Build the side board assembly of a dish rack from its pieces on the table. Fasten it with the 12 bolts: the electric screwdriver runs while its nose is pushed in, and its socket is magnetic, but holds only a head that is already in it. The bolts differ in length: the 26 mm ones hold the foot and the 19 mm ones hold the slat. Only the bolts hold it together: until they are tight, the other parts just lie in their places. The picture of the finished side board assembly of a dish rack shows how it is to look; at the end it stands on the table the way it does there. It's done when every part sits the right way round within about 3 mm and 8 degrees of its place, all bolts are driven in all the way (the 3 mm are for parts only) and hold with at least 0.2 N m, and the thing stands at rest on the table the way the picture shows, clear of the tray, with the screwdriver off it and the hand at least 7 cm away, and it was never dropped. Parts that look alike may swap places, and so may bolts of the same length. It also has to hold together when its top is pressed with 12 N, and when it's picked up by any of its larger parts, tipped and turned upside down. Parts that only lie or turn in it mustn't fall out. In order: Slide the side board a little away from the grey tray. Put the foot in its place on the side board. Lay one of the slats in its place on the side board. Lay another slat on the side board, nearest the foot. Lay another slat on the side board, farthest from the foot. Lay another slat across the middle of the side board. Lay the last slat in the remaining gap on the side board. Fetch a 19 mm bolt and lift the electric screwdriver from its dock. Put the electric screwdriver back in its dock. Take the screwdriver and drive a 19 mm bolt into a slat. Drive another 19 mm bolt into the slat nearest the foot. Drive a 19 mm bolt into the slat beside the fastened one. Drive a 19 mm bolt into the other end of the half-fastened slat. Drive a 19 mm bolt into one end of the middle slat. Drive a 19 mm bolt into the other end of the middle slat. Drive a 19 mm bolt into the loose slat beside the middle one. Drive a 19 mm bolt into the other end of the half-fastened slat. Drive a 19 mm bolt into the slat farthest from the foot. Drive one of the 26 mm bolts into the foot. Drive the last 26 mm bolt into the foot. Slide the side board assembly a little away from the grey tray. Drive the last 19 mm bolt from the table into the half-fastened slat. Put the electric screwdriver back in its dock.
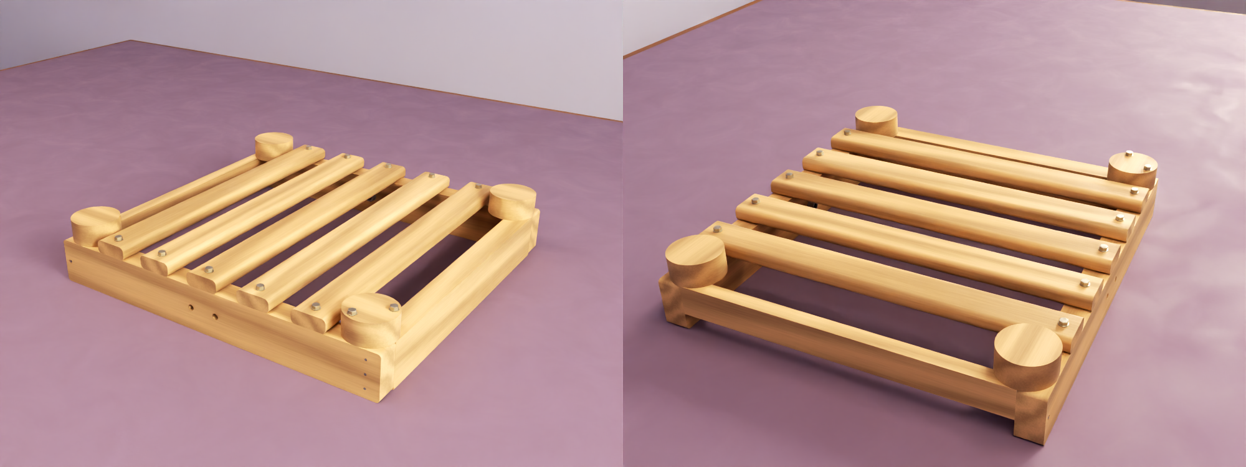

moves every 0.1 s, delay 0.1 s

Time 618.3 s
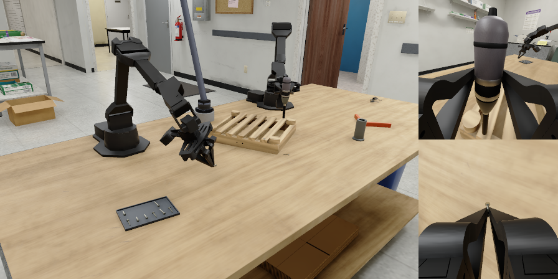C523 R506613468543588518470532410002 L584587591491498400400501509035

R559471547498483480500
R556473545499484481500
R548475539500486483500
R538478529500490486500
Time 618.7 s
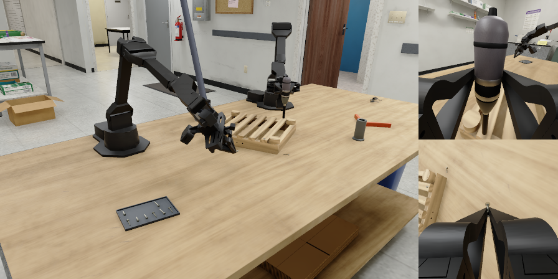C523 R522608482555579527494536407002 L584587591491498400400501509035

R527483519499493490500
R517487510 L499508501
L499508500
R507491500499500497500
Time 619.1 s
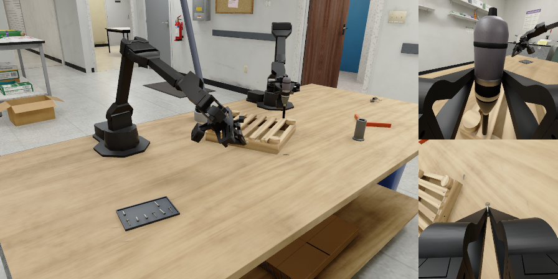C523 R528606488558576531502536407002 L584587591491498400400501509035

hold
hold
L500507500
hold
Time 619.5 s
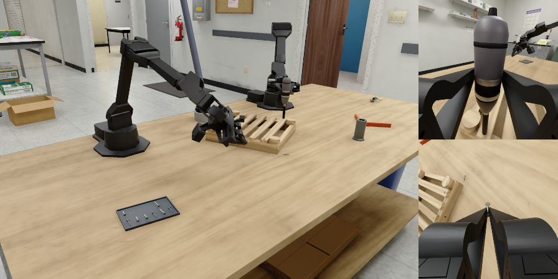C523 R528606488558575531502536407002 L584587591491498400400501509035

L500507501
hold
hold
L500508501
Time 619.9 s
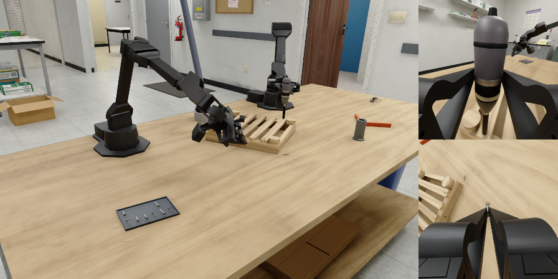C523 R528606488558575531502536407002 L584587591491498400400501509035

L499508501
hold
hold
hold
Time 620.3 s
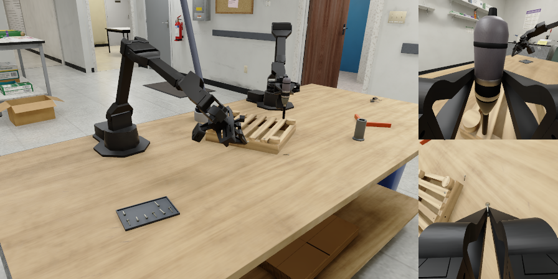C523 R528606488558575531502536407002 L584588591491498400400501509035

hold
hold
hold
hold
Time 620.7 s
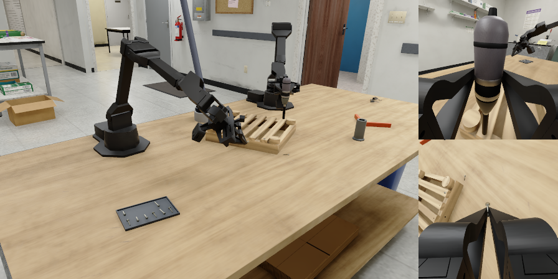C523 R528606488558575531502536407002 L584588591491498400400501509035

L499507501
hold
hold
L499507500
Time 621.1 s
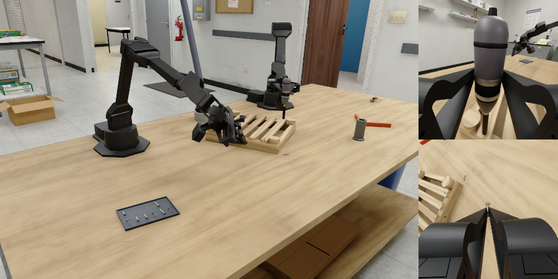C523 R528606488558575531502536407002 L584588591491498400400501509035

hold
L499508500
hold
L500507501
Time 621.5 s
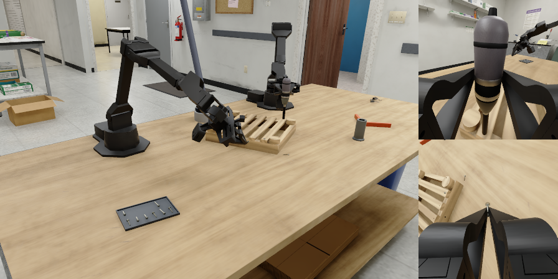C523 R528606488558575531502536407002 L584588591491498400400501509035

L500507501503501500500
hold
R504493498 L500507501
L500507501
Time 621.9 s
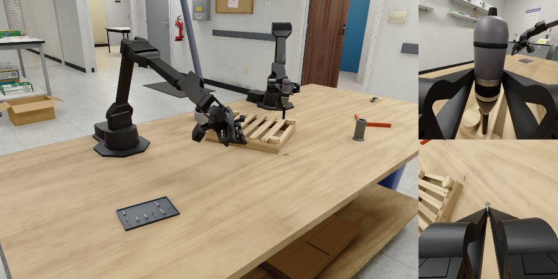C523 R528605488558575531502536407002 L584588591490498400400501510035

L500508501
hold
hold
hold
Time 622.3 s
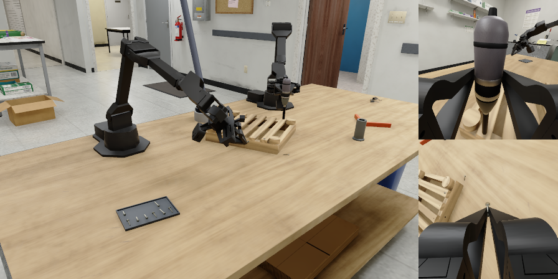C523 R528605488558575531502536407002 L584588591490498400400501510035

hold
hold
hold
hold
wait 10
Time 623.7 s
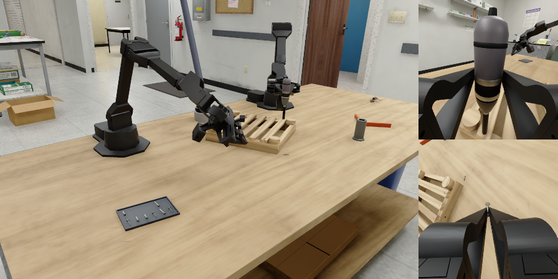C523 R528605488558575530502536407002 L584588591490498400400501510035

hold
hold
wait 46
R505490501499500497500 L499505501502500500500
R509482506498499493500 L499499500499500500500
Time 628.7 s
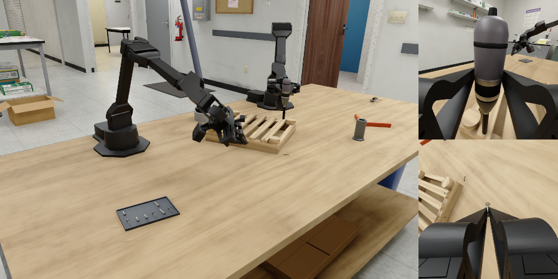C523 R528605488559575530502536407002 L584589591490499400400501510035

R518472514497497488500 L500495500498499501500
R530464526496495480500 L502495500497499503500
R540456537496494474500 L505496500498498506500
R546450545496493470500 L509498499499498510500
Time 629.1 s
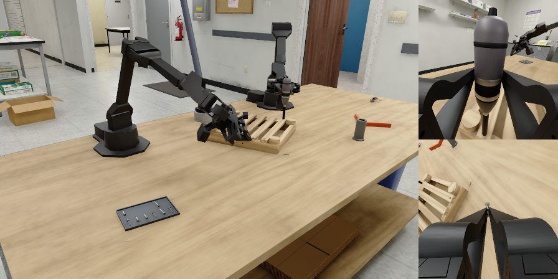C523 R535602493567567532512534407002 L585588591492497400400500509035

R549449549496495468500 L514499498500498514500
R550453551497497468500 L519499496501498518500
R550457552497499469500 L522499495501499521500
R550459553497502470500 L523500494501500523500
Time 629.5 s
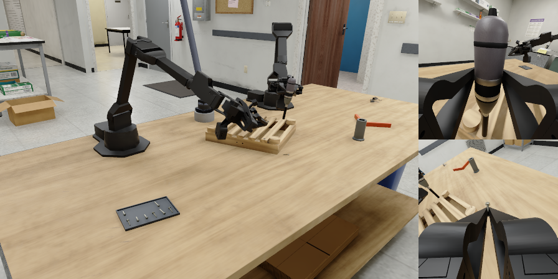C523 R551593508583545535526524407002 L590588590494497400402483506035

R550463552497504472500 L522496495500500522500
R549467549497507474500 L519486496499500519500
R548473545497510478500 L514476496497500514500
R547477541496513481500 L510469495
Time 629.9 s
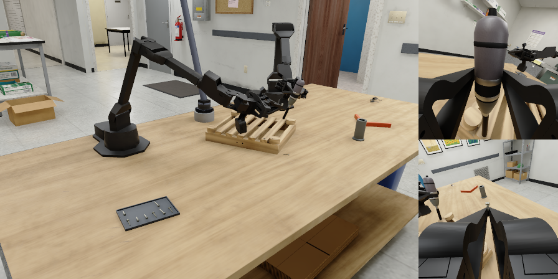C523 R566584524593521528527510404002 L596590590495499400407463505035

R544482539496514486500 L505460491494499503500
R540491537496514492500 L502453483493498496500
R534497535497513496500 L500449473493497491500
R526500529499510499500 L496448461494496488500
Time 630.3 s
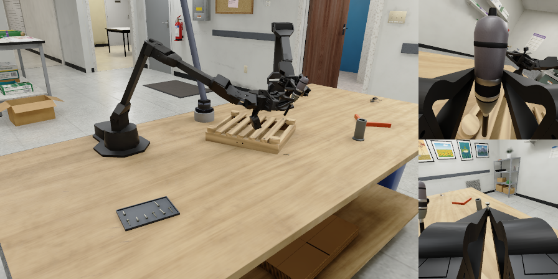C523 R579583535598513513513501401002 L598584585497499400407463503035

R517499522500506500500 L493446452494496486500
R510496513 L491441448494496485500
L490441446495496486500
L489440445496497487500
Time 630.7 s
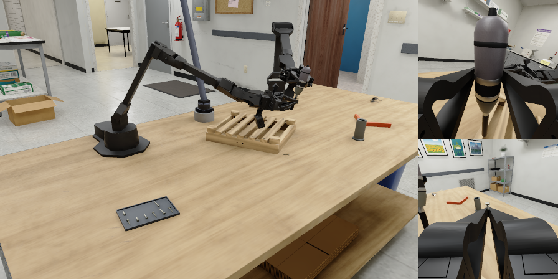C523 R582586540598515509508501400002 L596570571501497400402479500035

R502488501500501498500 L487439444497498489500
R502488501 L484440444497499490500
L482442445497500491500
L479443448496502491500
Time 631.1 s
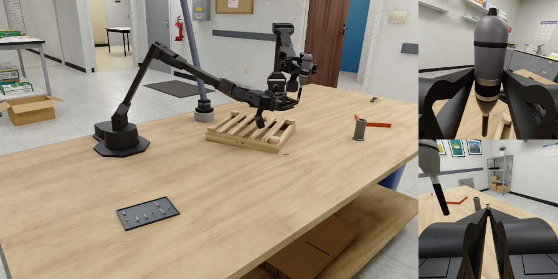C523 R582586540598516508508501400002 L592555553502497400400492498035

L479448453496503493500
L480457462496503495500
L482469473496502496500
L487483484497501498500
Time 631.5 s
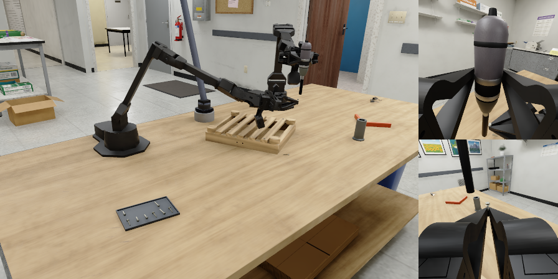C523 R582586540598516508507501400002 L586546540499497400400500501035

L492492493497500499500
L496494497
L498491500
L499489501
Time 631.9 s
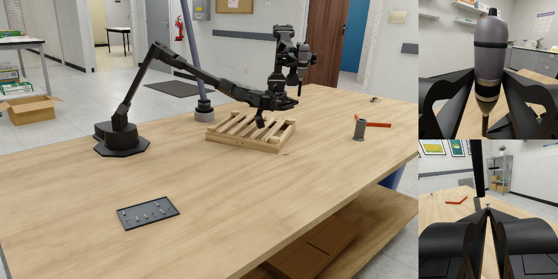C523 R582586540598516508507501400002 L584548538499498400400501501035

hold
hold
hold
hold
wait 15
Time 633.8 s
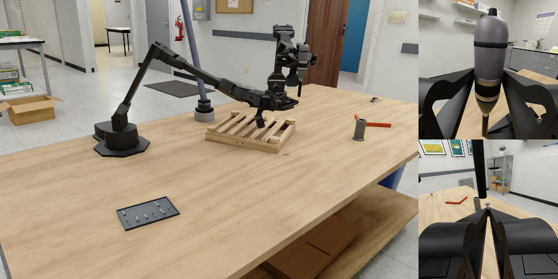C523 R583586540598516508507501400002 L584548538499497400400501501035

hold
hold
hold
hold
hold
hold
L499487502
hold
hold
hold
hold
hold
hold
L499487502
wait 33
L498485502495499500500
L497484501
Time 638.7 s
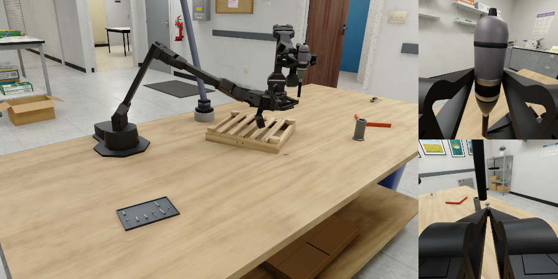C523 R583586540598516508508501400002 L584548538499497400400501501035

L497485501495500500500
L497486501495500500500
hold
hold
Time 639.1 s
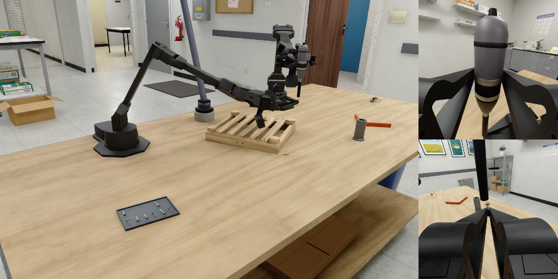C523 R583586540598516508508501400002 L584548537500496400400501500035

hold
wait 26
R500484501500500497500 L500488501497500500500
R500480501500500496500 L500490500
L500493499498500500500
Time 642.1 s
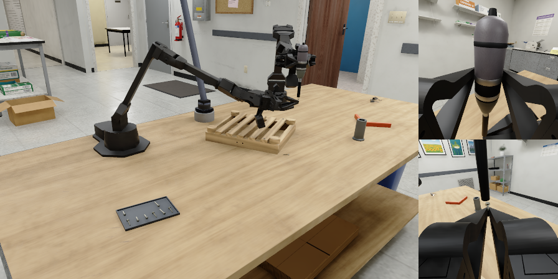C523 R583586540599516508507501400002 L583549537500496400400502500035

L500495499
R500479502 L500493499498499498500
hold
L500491499497499500500
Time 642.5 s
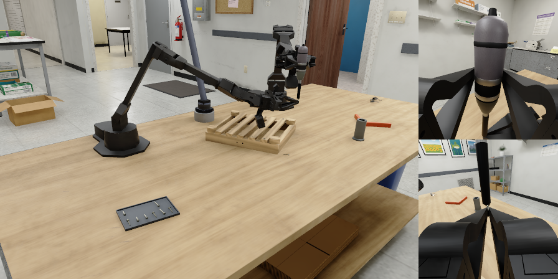C523 R583586541598516508507501400002 L583550537500496400400503500035

L501491499497500503500
L501489500497500501500
R500479501 L501489500497500499500
L500489500497500500500
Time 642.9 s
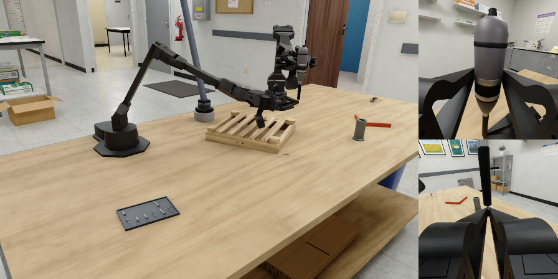C523 R583586540598516507507501400002 L584550537500496400400502500035

R500478502 L500489500497500502500
R499469502499499494500 L500490500
R497459502499499492500 L500491500497499500500
R497456502
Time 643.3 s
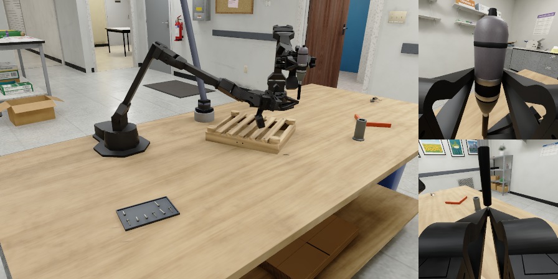C523 R583586540598516507507501400002 L584550537500496400400502500035

hold
hold
hold
hold
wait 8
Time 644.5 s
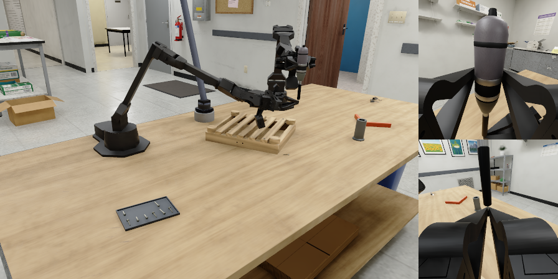C523 R583586540598516508507501400002 L584550536501495400400502499035

hold
hold
R497456503
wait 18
R497456503500500491515
R497456503500500491510
hold
hold
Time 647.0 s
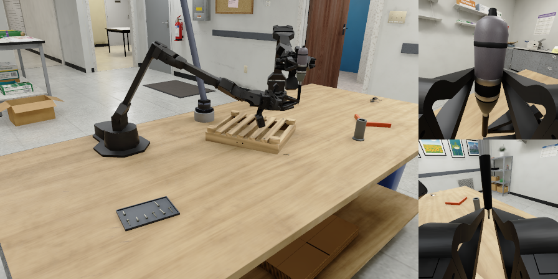C523 R583585540599515507507501400012 L583551536501496400400502499035

R495459503500499493496 L500487502
R492457502499499493500 L501484502496500500500
R484454501499499492500 L500483503
R474451499 L498485503
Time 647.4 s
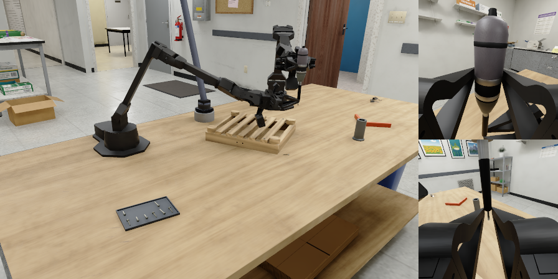C523 R582585540599515507507501400011 L583551536500496400400502499035

R464448493499499491500 L493489503496501499500
R455447485500498491500 L486496502496503498500
R450448474500496491506 L473507501496506499500
R447458464500494495500 L454517500496509500500
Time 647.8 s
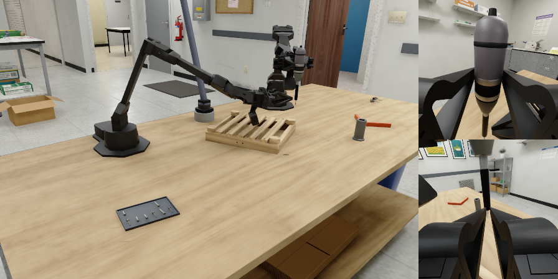C523 R573580538599513509509501400006 L580551536498495400400502501035

R446468457500493499500 L439523501496512500500
R445474453499493502500 L432525503496515500500
R445481451499494506500 L430524504496516501500
R446488450498495509500 L432522505496516501500
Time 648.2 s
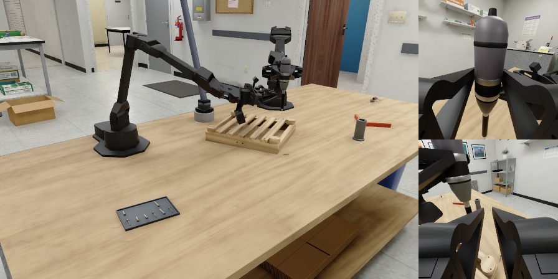C523 R556576522597517516516505401012 L561563536484493402401501516035

R446493449498496512500 L439522505496515501500
R446495448498497513500 L450523506496512501500
R447497447498499515500 L464520505497509502500
R448500448498501517500 L478516504
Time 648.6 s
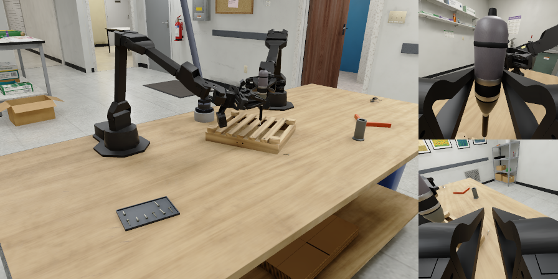C523 R542579508593530520518509402012 L545573537472493404404501528035

R449503448499503518500 L489510503
R450504446499505519500 L495504502
R451506445499506520500 L498497501
R451510445499508521500
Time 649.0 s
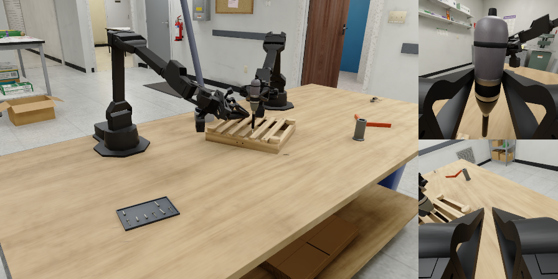C523 R527586492584551518511516402012 L542580537469493405405500531035

R450514445500509521500
R449518445501511522500
R448523447502513522500
R448526449502514522500
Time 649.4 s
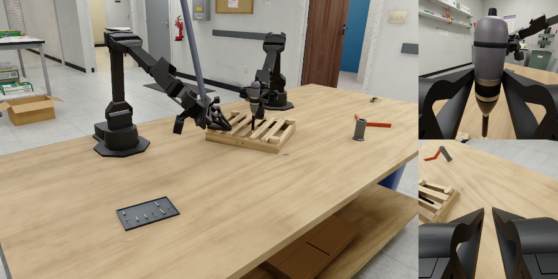C523 R511592476571569512497520402012 L542580537469493405405500531035

R448528451502514522500
R447530453502515522500
R446530454502516522500
R444528455501517521500
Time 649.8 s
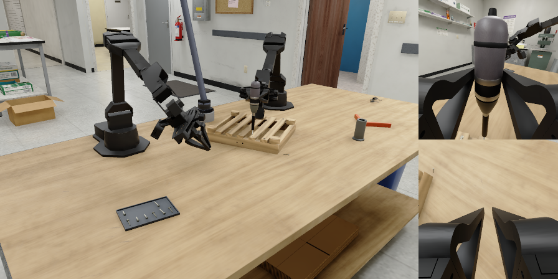C523 R494603462553585505476520405012 L542580537469493405405500531035

R441526456501517521500
R439524457500518521500
R437522457500518522500
R436519456499519522500
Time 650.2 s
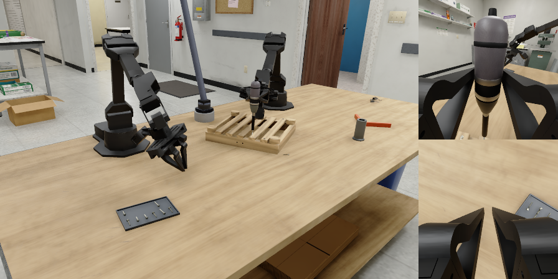C523 R476613450532595499454515412012 L542580537469493405405500531035

R435516456499519522500
R434514457498520522500
R437513461498519521500
R443512467497517518500
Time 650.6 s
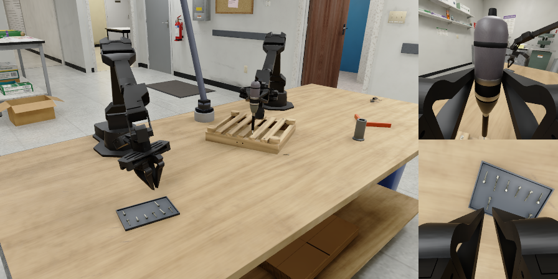C523 R456620438508600496434502425012 L542581537469493405405500531035

R455512474497513514500
R469513482497509510500
R483512488
R493509491
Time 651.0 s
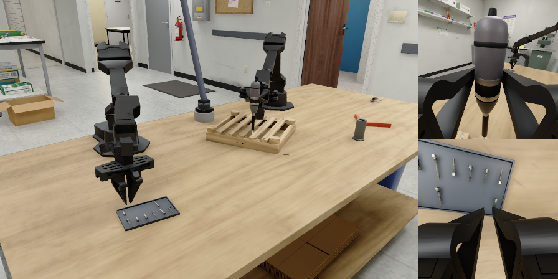C523 R442625432491600495425490435012 L542581537469493405405500531035

R498504493
hold
hold
hold
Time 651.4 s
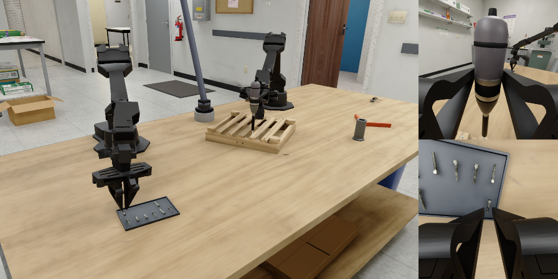C523 R442628431490599495425489435012 L542581537469493405405500531035

hold
hold
hold
hold
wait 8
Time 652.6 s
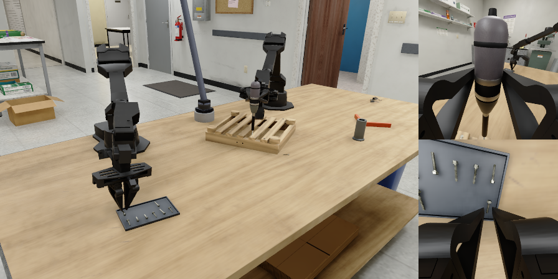C523 R441628430490599495425489435012 L542581537469493405405500531035

hold
hold
hold
hold
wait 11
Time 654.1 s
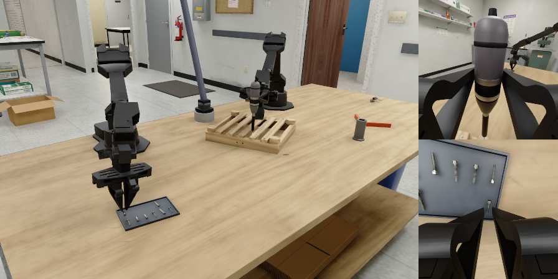C523 R441628430490599495425489435012 L542581537469493405405500531035

hold
hold
hold
hold
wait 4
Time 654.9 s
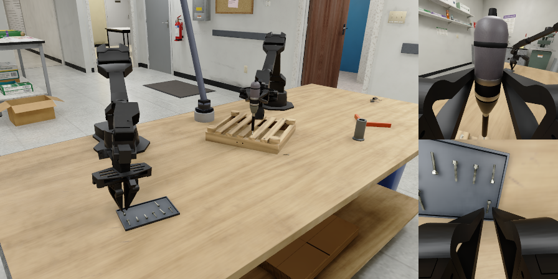C523 R441628430490599495425489435012 L542581537469493405405500531035

hold
hold
hold
hold
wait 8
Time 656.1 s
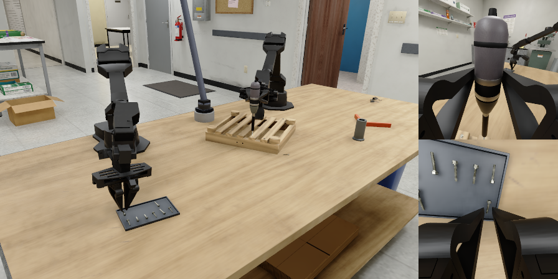C523 R441628430490599495425489435012 L542581537469493405405500531035

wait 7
R500496497
R501499497 L500487501497500500500
R501502497499501499500 L500491500498500500500
R502504497 L500495500499500500500
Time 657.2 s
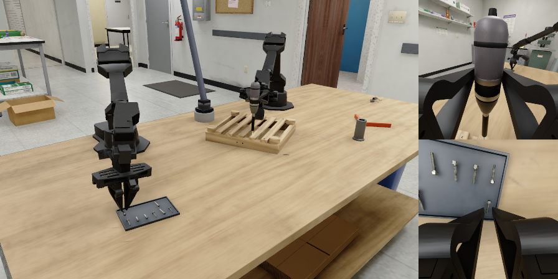C523 R442628430490599494425489435012 L542581537469493405405500531035

R502504498 L500500499500500500500
R502503497499501499500 L500500499
R502502497
L500492500
